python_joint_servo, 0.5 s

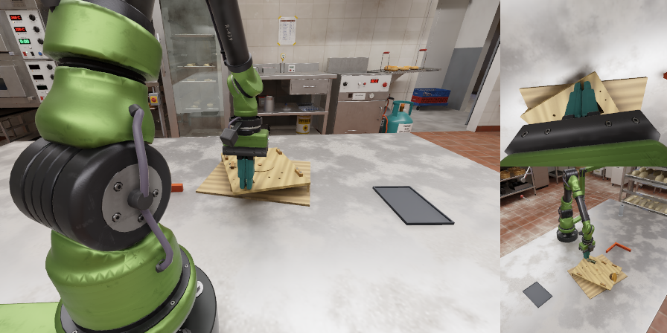R joints 27 20 6 123 -16 46 -20, 303 -126 49, -5 1 -100, 18 98 0, 5. Camera -174 -122 314, 90 -2 -43, -3 -100 -1
arm.servo_j([0.476, 0.346, 0.099, 2.155, -0.275, 0.803, -0.357])
arm.gripper.move(0.005)

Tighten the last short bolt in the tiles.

arm.servo_j([0.415, 0.347, 0.027, 2.152, -0.213, 0.808, -0.039])
arm.gripper.move(0.006)
